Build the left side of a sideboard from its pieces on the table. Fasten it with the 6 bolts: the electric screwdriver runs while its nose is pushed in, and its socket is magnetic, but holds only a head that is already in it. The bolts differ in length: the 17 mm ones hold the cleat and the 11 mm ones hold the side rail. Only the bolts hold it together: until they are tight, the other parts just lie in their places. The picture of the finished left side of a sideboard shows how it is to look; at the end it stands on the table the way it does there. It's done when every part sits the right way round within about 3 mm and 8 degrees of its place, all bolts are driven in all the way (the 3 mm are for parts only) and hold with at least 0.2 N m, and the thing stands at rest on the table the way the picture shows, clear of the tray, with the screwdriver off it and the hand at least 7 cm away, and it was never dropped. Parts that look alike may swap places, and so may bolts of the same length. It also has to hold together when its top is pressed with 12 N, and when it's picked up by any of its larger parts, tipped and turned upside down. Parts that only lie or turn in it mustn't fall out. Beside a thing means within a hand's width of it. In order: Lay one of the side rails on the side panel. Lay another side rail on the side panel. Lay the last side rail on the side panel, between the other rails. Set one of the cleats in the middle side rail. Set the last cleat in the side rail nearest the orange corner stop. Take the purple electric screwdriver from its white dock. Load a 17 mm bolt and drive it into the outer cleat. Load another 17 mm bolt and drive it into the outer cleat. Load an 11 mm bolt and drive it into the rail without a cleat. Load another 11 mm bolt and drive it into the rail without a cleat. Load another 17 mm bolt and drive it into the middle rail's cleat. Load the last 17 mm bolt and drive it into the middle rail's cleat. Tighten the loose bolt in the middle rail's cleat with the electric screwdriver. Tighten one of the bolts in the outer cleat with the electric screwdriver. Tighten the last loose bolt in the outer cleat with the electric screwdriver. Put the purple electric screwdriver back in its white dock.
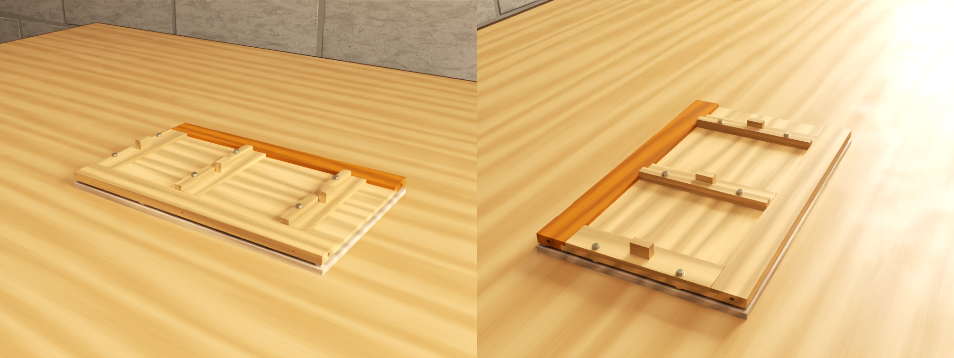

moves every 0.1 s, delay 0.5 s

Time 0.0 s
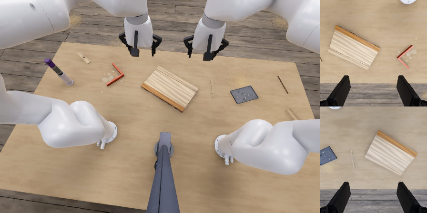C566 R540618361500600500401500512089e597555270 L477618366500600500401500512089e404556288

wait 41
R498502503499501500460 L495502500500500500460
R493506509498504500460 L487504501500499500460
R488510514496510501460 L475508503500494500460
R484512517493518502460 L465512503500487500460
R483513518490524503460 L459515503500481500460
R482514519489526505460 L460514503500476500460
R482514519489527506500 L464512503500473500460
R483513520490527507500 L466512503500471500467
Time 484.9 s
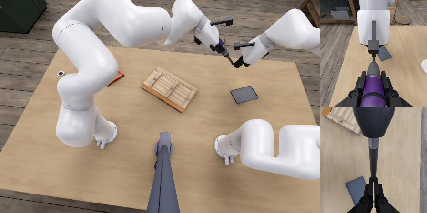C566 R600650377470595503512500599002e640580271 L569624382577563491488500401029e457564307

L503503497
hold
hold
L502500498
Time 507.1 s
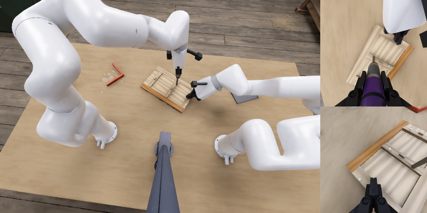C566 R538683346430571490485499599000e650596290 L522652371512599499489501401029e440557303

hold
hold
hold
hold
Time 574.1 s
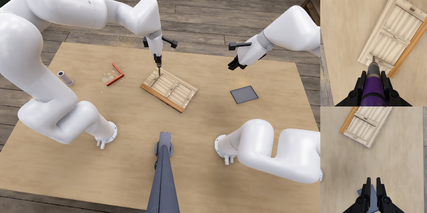C566 R586640367466594503511500599011e640581262 L493651390515599498488500401029e411558320

L492501501499500493500
L492501501499500493500
L492501501499500493500
L492501501499500493500
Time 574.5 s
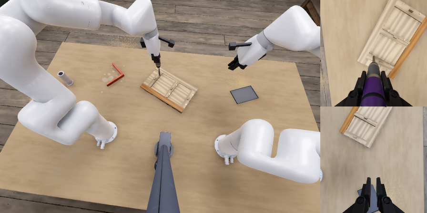C566 R586640367466594503511500599011e640581262 L491651390521598498488500401029e406559320

L492501501499500493500
L492502501499501493500
L492502501499500493500
L493501501499500494500
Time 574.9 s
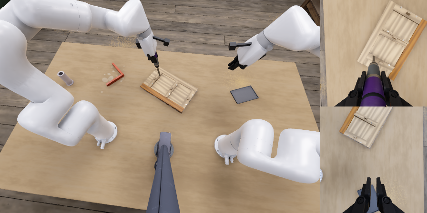C566 R586640367466594504511500599011e640581262 L488652390530595497488500401029e398562321

L494501501499500494500
L494501501500500494500
L494500501499500495500
L495499501499500495500
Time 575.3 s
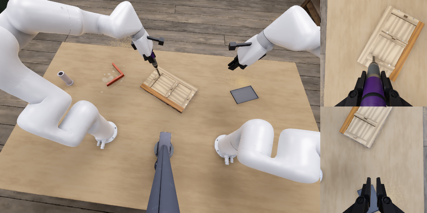C566 R586640367466594504511500599011e640581262 L484653391539592495488500401029e391565321

L496498501499500496500
L495499501499500495500
L496498501
L496498501499500496500
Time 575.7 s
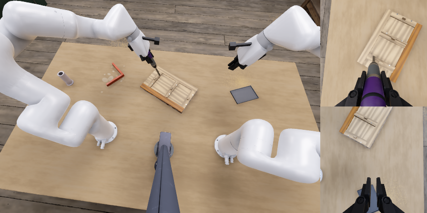C566 R586640367466594504511500599011e640581262 L482653391545589495488500401029e385568321

L498496500500500497500
L496496501500500497500
L498489499
L498481499
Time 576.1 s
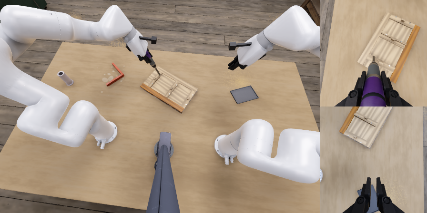C566 R586640367466594503511500599011e640581262 L480653392550587494488500401029e381570321

L500468500
L500460500
L500452501
L498452500500500501500e499498493
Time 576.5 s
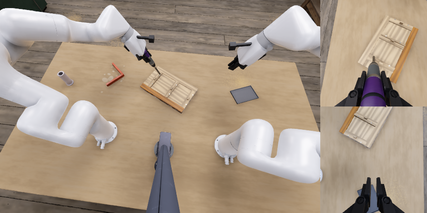C566 R586640367466594503511500599011e640581262 L479650391553585494488500401029e378572319

L491455500500500503500
L483458499500500504500
L472466498500500505500
L463472498500500505500
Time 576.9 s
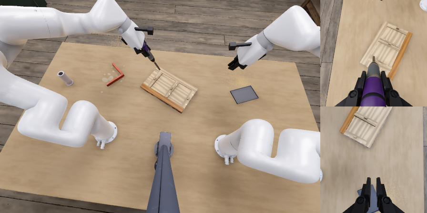C566 R586640367466594503511500599011e640581262 L479636391553585494488501401029e377571315

L456482497500500505500e488506484
L453492495500500505500
L453498495500500506500
L452499495500500506500
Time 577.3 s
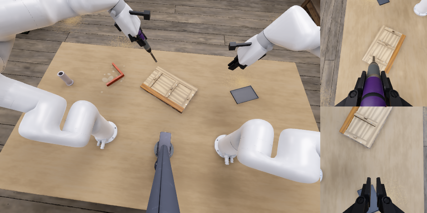C566 R586640367466594503511500599011e640581262 L472620391549587495488501401029e376570310

L452499495500501506500e490508484
L451499496500500506500
L452499496500500505500
L452499495500500505500
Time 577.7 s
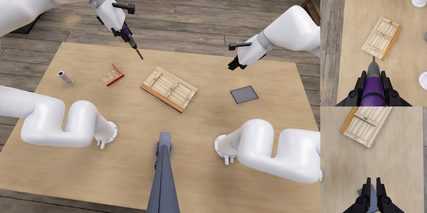C566 R586640367466594504511500599011e640581262 L454615389542591496489501401029e371573302

L450500496500500506500
L452500497500500506500e496506488
L452500497501500506500
L451501496501500506500
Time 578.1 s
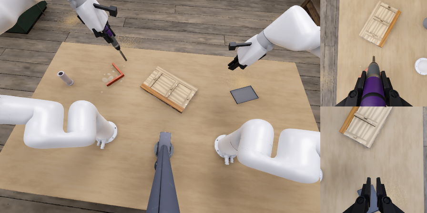C566 R586640367466594503511500599011e640581262 L435615387535594496488500401029e368576295

L452500496500500506500
L454500497500500505500
L453500497500500505500e498504493
L452500497501500506500
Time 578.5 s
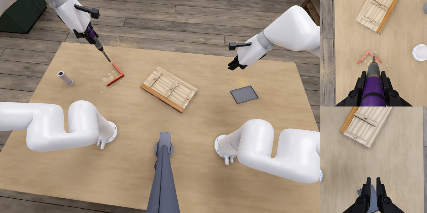C566 R586640367466594503511500599011e640581262 L415615385528596497488500401029e366578289

L453500497500500506500
L453500497500500506500
L454500497500500504500e497504497
L453499497
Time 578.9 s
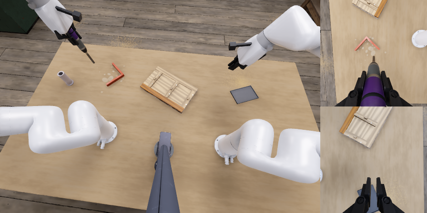C566 R586640367466594504511500599011e640581262 L395615384521598498488500401029e365580284

L452502497500500501500
L455505497
L458514496
L462523495
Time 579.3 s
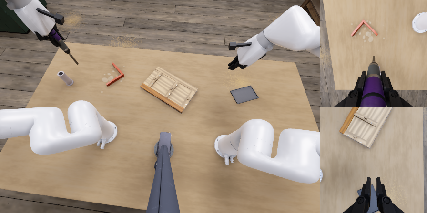C566 R586640367466594504511500599011e640581262 L373615383513599499488500401029e365581282

L471534495
L481540497e490518490
L490545498
L495545499
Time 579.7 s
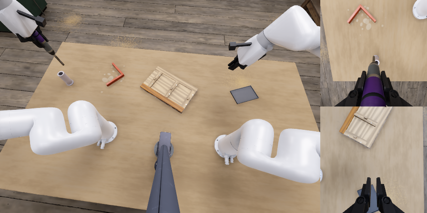C566 R586640367466594504511500599011e640581262 L355620381513599498488500401029e363583282

L500540500
L501532500
L501521501
L501516500
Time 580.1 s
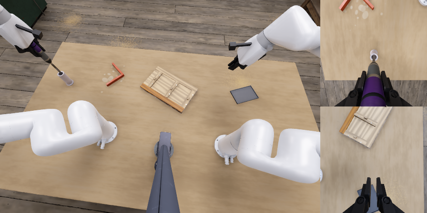C566 R586640367466594504511500599011e640581262 L347634380513599498488500401029e359589279

L501508500
hold
hold
L500499500
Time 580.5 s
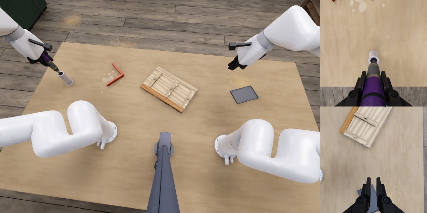C566 R586640367466594503511500599011e640581262 L347648380513599498488500401029e358594277

hold
hold
hold
hold
hold
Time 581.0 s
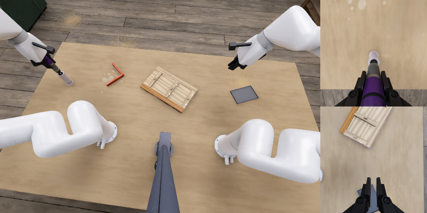C566 R586640367466594503511500599011e640581262 L348651380513599498488500401029e357594276

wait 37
L500501500
L500503501
L500505501e497505500
L500505501
L500506500
L500505500
L500506500
L500505500
L500499500
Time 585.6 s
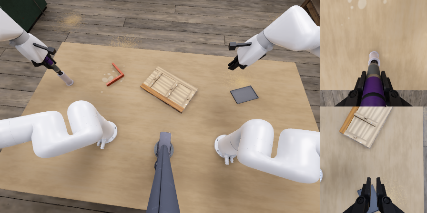C566 R586640367466594503511500599011e640581262 L347653380513599498488500401029e357596276

hold
hold
hold
hold
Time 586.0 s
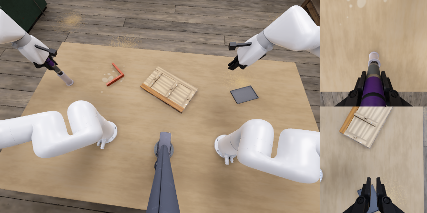C566 R586640367466594503511500599011e640581262 L348655380513599498488499401029e356596276

hold
hold
hold
L500499500500500500523
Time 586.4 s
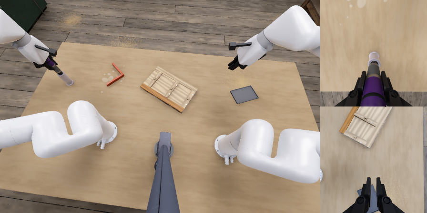C566 R586640367466594503511500599011e640581262 L348654380513599498488500401029e356596276

hold
hold
L500500500
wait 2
L500499500
L500492500
L499481500
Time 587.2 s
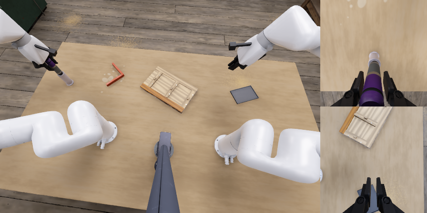C566 R586640367466594503511500599011e640581262 L348654380512599498488500401049e356596276

L497466500
L495458500
L495458500
L497466499
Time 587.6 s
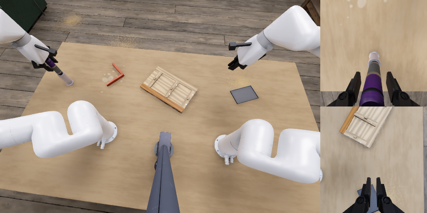C566 R586640367466594503511500599011e640581262 L348654380513599498488500401052e357596276

L498475500e502494506
L498480501
L499488501
L498491500
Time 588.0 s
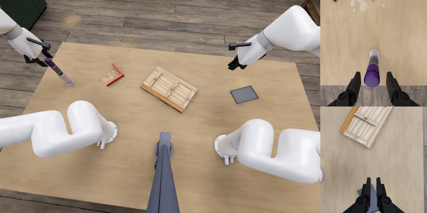C566 R586640367466594503511500599011e640581262 L346640380512599499488500401052e359590278

L501496501
hold
L500500500
hold
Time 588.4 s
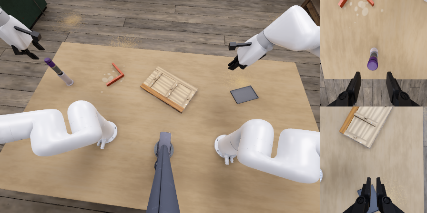C566 R586640367466594503511500599011e640581262 L345630380513599499488500401052e360588280

hold
hold
hold
hold
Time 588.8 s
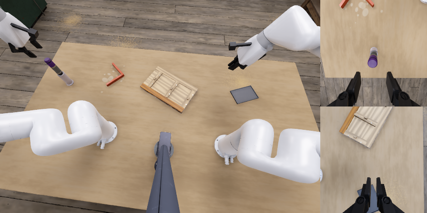C566 R586640367466594503511500599011e640581262 L345628380512599498488500401052e360587281

hold
hold
hold
hold
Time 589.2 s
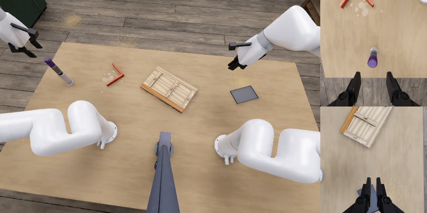C566 R586640367466594503511500599011e640581262 L345628380513599498488500401052e360587281

hold
hold
hold
hold
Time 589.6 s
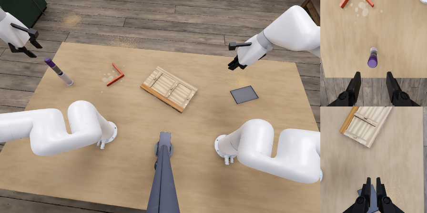C566 R586640367466594503511500599011e640581262 L345628380513599498488500401052e360587281

done
